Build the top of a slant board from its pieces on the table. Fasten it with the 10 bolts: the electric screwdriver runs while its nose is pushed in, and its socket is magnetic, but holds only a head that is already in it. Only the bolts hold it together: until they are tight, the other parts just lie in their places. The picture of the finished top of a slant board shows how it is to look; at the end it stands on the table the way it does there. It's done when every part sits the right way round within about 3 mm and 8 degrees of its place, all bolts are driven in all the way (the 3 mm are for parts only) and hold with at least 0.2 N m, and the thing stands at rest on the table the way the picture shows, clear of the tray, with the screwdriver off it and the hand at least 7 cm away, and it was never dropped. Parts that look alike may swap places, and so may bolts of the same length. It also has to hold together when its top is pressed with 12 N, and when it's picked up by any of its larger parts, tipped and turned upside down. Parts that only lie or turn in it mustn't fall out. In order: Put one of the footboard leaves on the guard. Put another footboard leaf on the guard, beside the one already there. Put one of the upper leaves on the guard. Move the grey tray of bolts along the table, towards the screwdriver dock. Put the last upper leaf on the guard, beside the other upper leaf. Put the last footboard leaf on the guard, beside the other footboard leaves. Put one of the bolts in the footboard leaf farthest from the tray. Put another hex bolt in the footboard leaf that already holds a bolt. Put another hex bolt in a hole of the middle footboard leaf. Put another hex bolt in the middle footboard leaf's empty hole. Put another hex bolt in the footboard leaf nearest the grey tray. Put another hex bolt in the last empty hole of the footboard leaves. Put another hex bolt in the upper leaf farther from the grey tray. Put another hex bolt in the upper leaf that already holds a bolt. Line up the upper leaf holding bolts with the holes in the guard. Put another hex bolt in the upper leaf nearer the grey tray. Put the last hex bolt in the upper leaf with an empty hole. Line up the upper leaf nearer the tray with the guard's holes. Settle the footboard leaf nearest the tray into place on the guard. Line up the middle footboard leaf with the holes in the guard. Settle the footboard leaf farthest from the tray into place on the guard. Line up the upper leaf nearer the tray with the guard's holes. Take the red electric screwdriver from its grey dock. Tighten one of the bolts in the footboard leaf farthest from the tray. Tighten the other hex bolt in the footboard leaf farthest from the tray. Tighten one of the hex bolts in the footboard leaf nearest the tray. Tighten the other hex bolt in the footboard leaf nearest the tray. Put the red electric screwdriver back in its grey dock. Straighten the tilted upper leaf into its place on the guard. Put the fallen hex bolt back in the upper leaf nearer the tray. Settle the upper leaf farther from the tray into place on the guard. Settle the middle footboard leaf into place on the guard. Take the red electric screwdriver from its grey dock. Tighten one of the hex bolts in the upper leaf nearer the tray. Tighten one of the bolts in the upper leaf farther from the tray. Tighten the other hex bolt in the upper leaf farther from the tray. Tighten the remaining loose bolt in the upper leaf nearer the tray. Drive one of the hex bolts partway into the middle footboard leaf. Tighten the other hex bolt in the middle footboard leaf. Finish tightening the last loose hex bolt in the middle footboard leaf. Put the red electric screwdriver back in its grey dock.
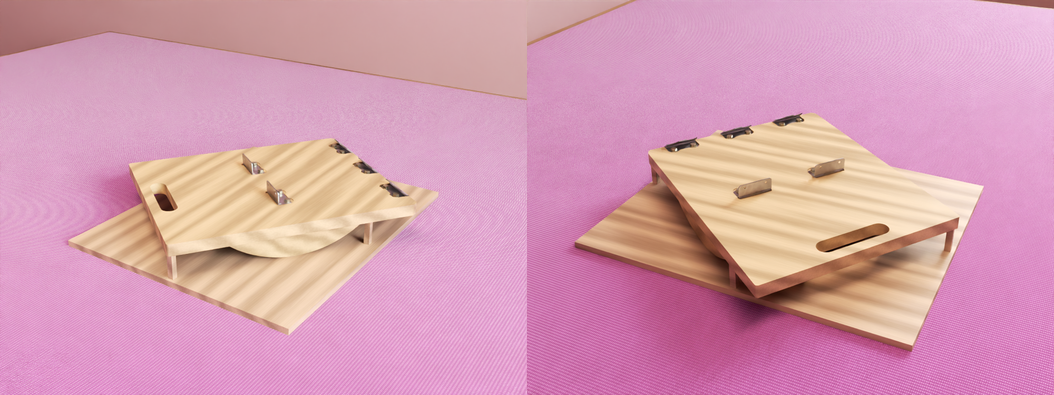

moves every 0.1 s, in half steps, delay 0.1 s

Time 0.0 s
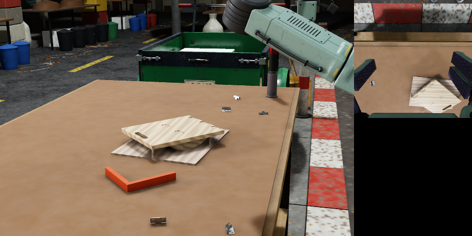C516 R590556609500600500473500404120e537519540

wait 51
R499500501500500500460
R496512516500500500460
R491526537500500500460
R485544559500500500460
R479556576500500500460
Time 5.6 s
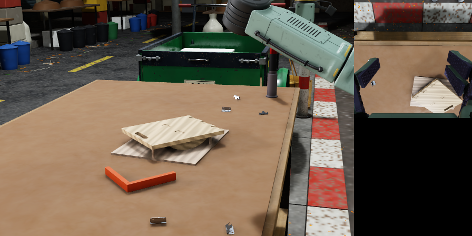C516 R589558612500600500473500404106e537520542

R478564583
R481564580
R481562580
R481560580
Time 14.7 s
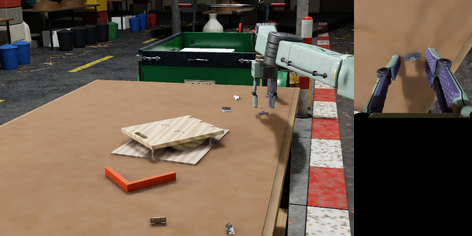C516 R573610673500600500600500508045e568550583

hold
hold
hold
hold
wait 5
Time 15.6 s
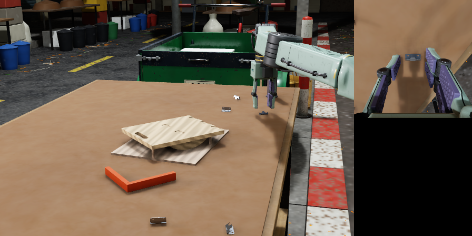C516 R572610673500600499599500516045e568550583

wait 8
R500504500
R500514500
R500524500
R500524500
R500520500
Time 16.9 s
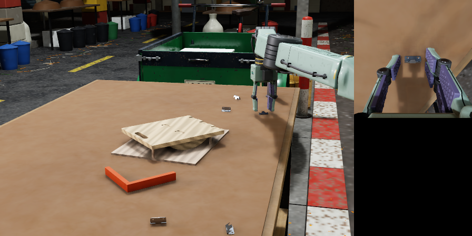C516 R572614673500600499599500516045e568552583

R500512500
R500508500
hold
R500502500
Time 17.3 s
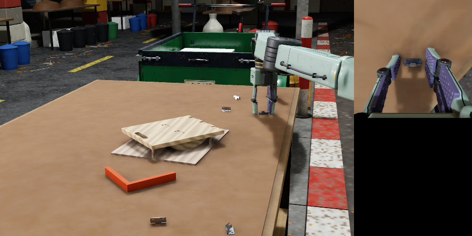C516 R572616673500600500599500516045e568553583

hold
R500502500500498500500
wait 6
R500500500
R500496500
R499494501
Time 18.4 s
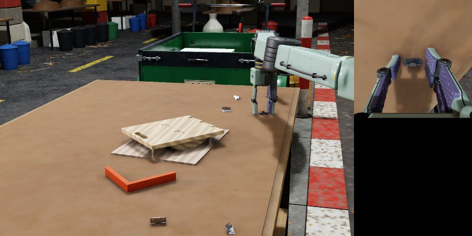C516 R572616673500600500599500517045e568553583

hold
R500498500
hold
R500500500501500501481
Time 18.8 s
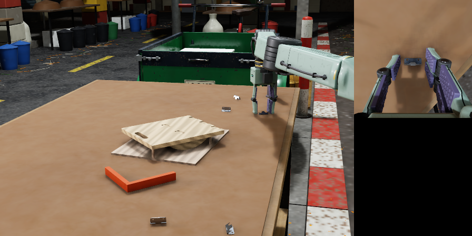C516 R572615673500600500598500517045e568553583

R500500500
hold
hold
hold
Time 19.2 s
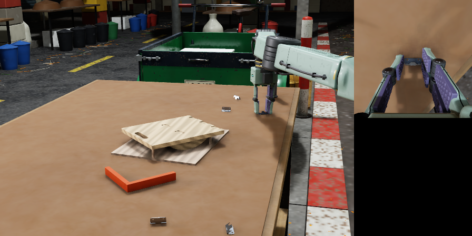C516 R572615673499600500598501517032e567553583

hold
R500500500499500499492
hold
hold
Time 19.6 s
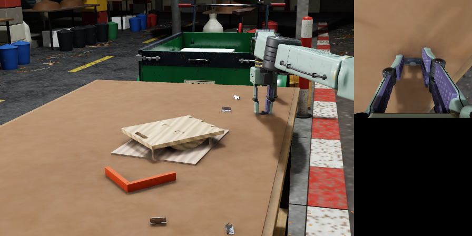C516 R572615673500600500598500517032e568553583

hold
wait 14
R499484499
R497464497
R493436493500498500500
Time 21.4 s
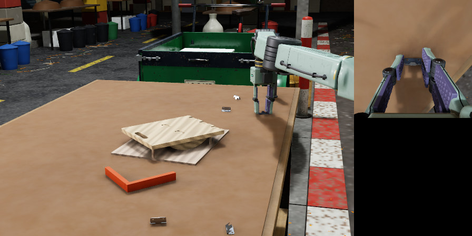C516 R572614673500600500599500517032e568552583

R489418483500494500500
R479424467500480500500
R468448447499464501500
R461476437499454501500
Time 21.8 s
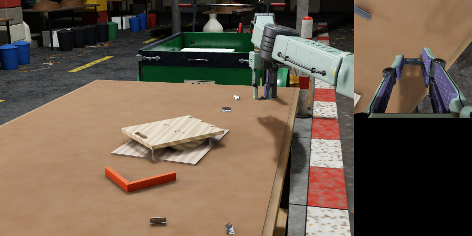C516 R570599669499600500597501523032e563544579

R460494436497448500500
R458502434497446500500
R453502432497446500500
R453502434497448500500
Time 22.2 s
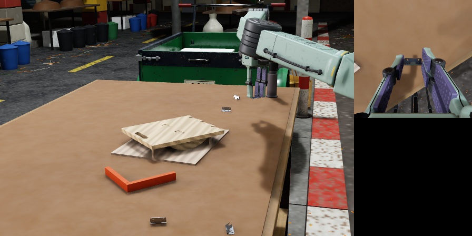C516 R561596656498600499583502556032e549540567

R453504434497446500500
R454504436497446500500
R454504433497446500500
R456502432497446500500
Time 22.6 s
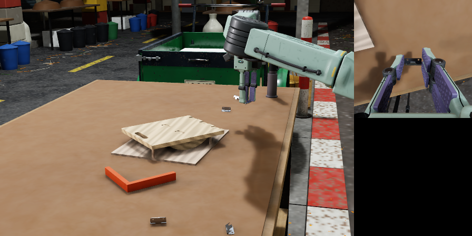C516 R551597642498600498555503583032e538537554

R458500434497448500500
R456498434497446500500
R453498434497448500500
R453500432497448500500
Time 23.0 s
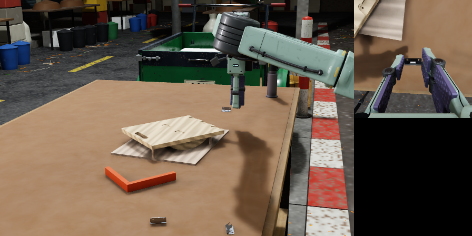C516 R542597628499600496519504598032e531534541

R453498432497448500500
R454498433497446500500
R458500434499448499500
R461502437499450499500
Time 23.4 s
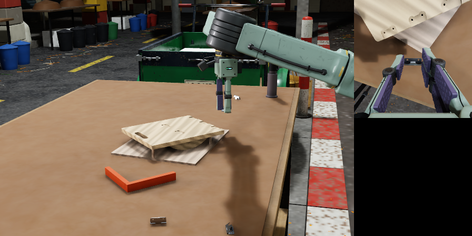C516 R532597614501600495480505598032e527531527

R463504444499454499500
R472516460497466500500
R485530479499484499500
R496528493
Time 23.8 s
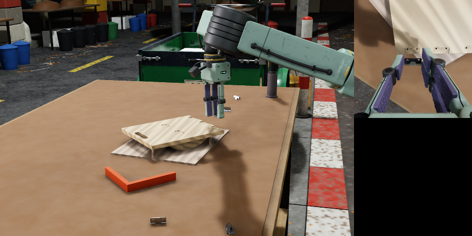C516 R525598602503600495450506586032e525529515

R499514499500500500500
hold
hold
hold
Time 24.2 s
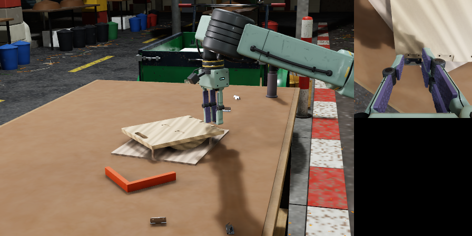C516 R524602601503600495448506585032e524530515

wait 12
R500502500
R500510497500498500500
R499516496
R497518497
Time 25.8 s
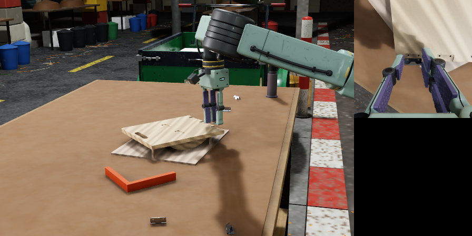C516 R524602601503600495448506585032e524531515

R497512500
hold
R499502501
R496502501
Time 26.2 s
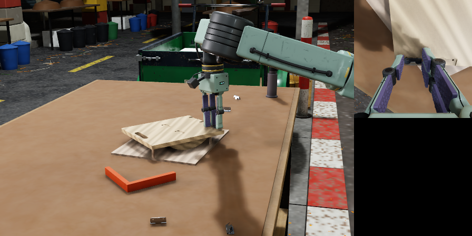C516 R524605601503600495448506585032e524532514

hold
R496502501
hold
R496502501501500501500
R497502500503500503500
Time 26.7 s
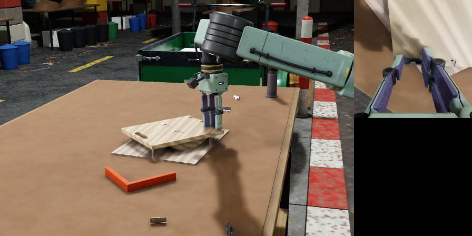C516 R523605601503600495448506585032e524532515

hold
R497502500503500503500
R497502500503500503500
R497502500504500501500
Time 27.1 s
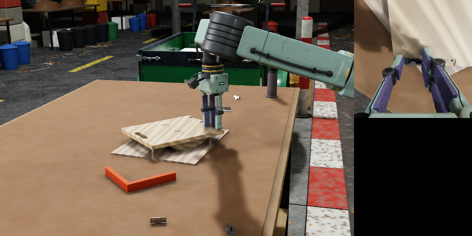C516 R523605601502600496448504585032e524532514

R497502500504500501500
R497502500503498503500
R497502500503498503500
hold
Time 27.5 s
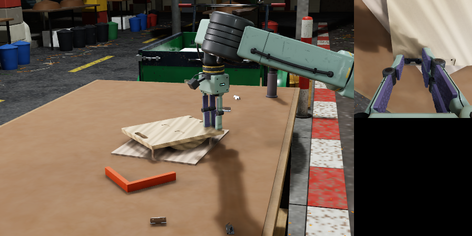C516 R523605601501600499448502585032e523532512

R497502500501500501500
hold
hold
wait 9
R497500500500500500515
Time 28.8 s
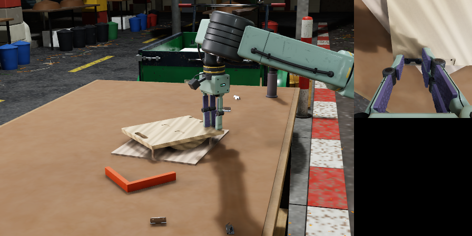C516 R523605601500600500448500585032e523531511

R497500500500500500510
hold
hold
hold
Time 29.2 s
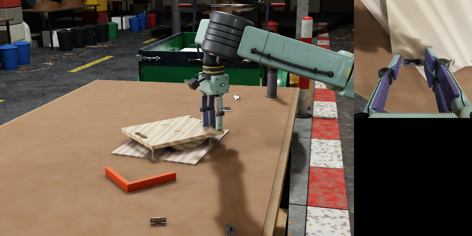C516 R523605601500600500448500585042e523531511

R500498500
R500492500
R501484499
R501480499500500500505
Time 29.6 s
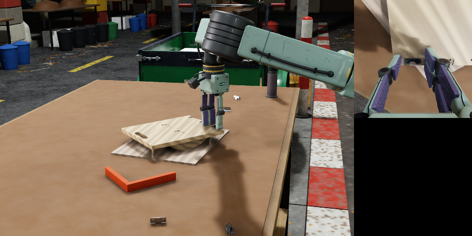C516 R523604601500600500448500585042e524531511

R501478499
R500482500
R499488501500500500497
hold
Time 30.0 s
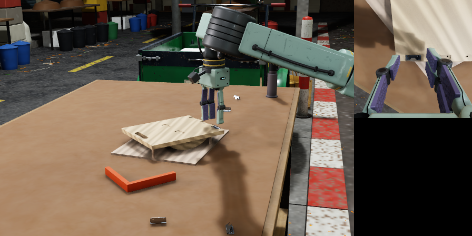C516 R523600601500600500448500585047e524529511

hold
R500500500
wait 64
R500500500500500500522
R500490489
R497480475e498504472
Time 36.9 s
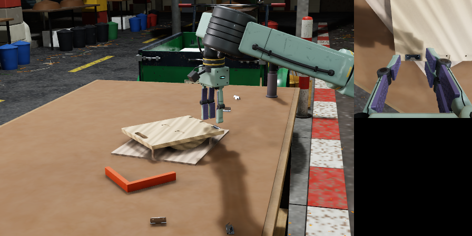C516 R523600601500600500448500585044e524529511

R498480443e491518442
R500490417
R498498401
R497502400
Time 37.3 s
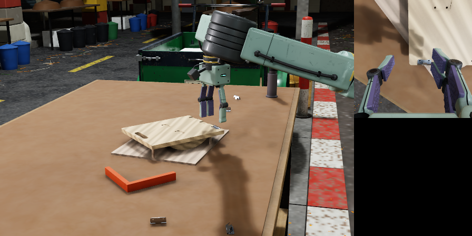C516 R523597590500600500448500585066e523530499

R497504400e518502401
R498502398
R496500395
R494498394
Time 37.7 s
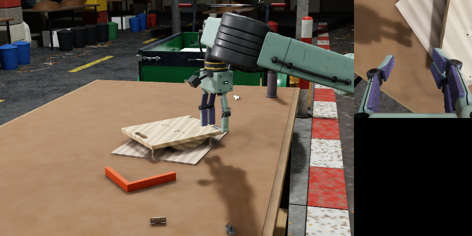C516 R522597569500600501448499585066e527530478

R494500394
R494502394
R494502394e553512409
R496500398
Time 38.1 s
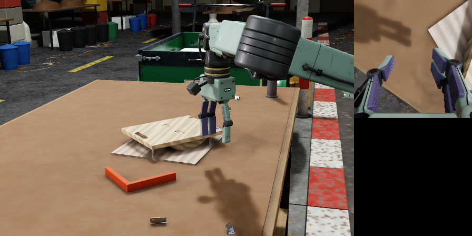C516 R521597546500600501448500585066e537530457

R497500400
R497502400
R497500397
R496496392
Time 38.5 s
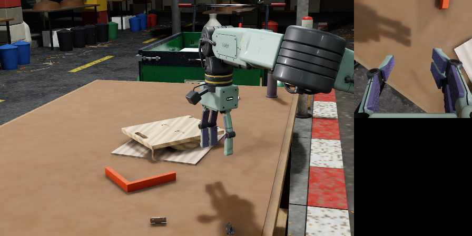C516 R520597525500600500448500585066e550533439

R497494391e583518436
R499496390
R499498392e587508452
R496500395
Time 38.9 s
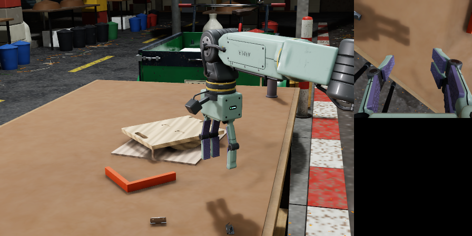C516 R520596502500600501448500585066e568537425

R496502395
R497502394499500501500
R498502398
R498506409
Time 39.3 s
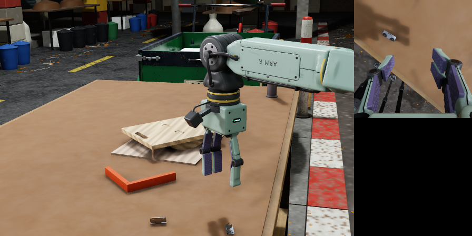C516 R519596479500600500448500585066e585539418

R499518436
R500526469
R500520492
hold
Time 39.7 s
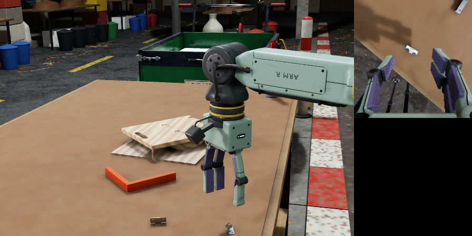C516 R519600466500600500448500585066e594542415

hold
R500500500
hold
hold
hold
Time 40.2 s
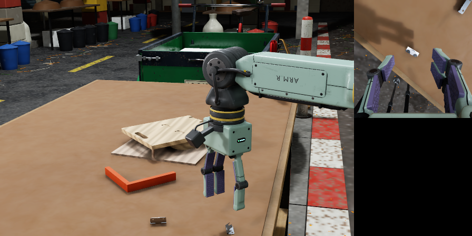C516 R519601465500600500448500585066e594543415

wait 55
R500506500500508500478
R501516501500524500500
R501526504500542500500
R503536506500560500500
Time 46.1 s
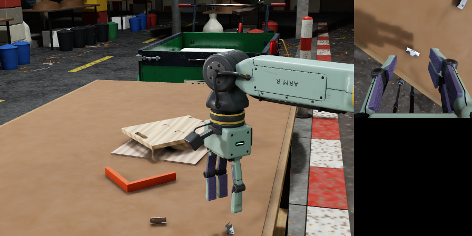C516 R519603466500600500458500591053e594544415

R503538503500564500500
R501530501500552500500
R500518500500532500500
R500508500
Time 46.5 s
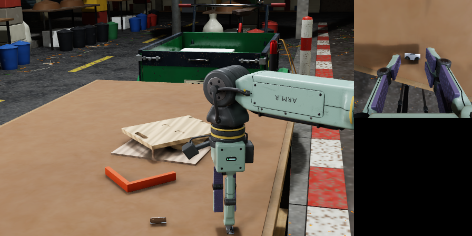C516 R519610466500600500497500600044e593549414

R500502500500504500500
hold
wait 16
R500506500
R499518499
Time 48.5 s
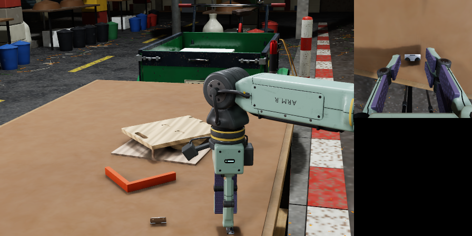C516 R519610466500600500501500600044e593550414

R499524499
R499524499
R500518500
R500514500
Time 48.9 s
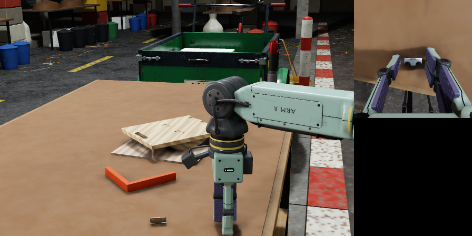C516 R519615466500600500501500600044e593552414

R500510500
hold
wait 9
R499500501
R499498501
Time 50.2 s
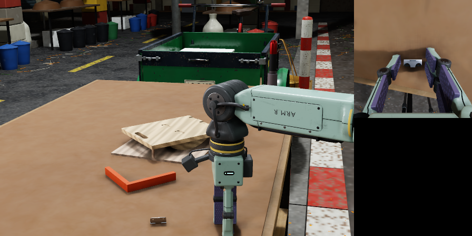C516 R519616466500600500501500600044e593552414

hold
R500498500500502500482
hold
hold
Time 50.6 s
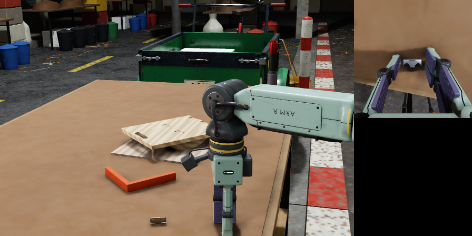C516 R519616466500600500501500600043e593552414

hold
hold
hold
R500500500500500500492
hold
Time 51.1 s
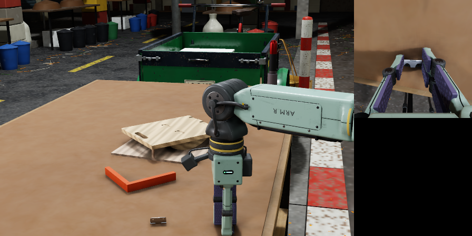C516 R519616466500600500502500600032e593552414

hold
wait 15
R500492500
R500472506
R501448513
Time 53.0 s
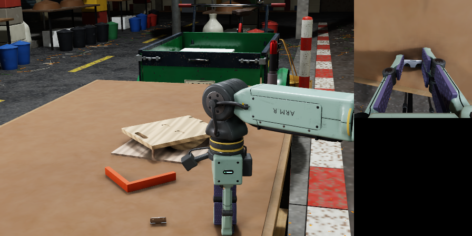C516 R519615466500600500502500600032e593552414

R501424524500504500500
R501420541500514500500
R499442565500528500500
R497472586501538499500
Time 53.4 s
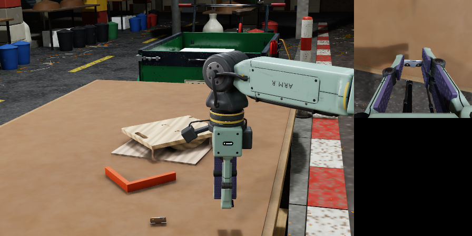C516 R519601471499600500506500600032e590545415

R496490596501544499500
R496496596501548499500
R497498595503548500500
R499500593503546500500
